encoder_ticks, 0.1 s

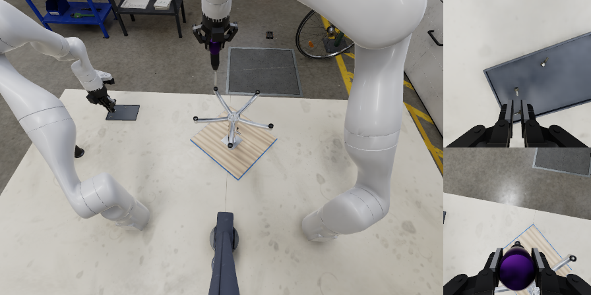R joints 30 33 -33 54 32 82 135, 542 62 1159, 36 8 -93, 19 -98 -1, 36. L joints -34 49 -12 83 12 49 35, 549 579 807, 0 0 -100, -29 -96 0, 9. Camera -93 4 1570, 51 3 -86, 6 -100 0
2384,2421,1675,2657,2413,2976,3586,36,1664,2608,1915,2994,2180,2603,2450,9

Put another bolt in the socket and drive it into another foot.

2381,2421,1675,2666,2414,2967,3583,27,1664,2608,1915,2995,2180,2603,2450,10
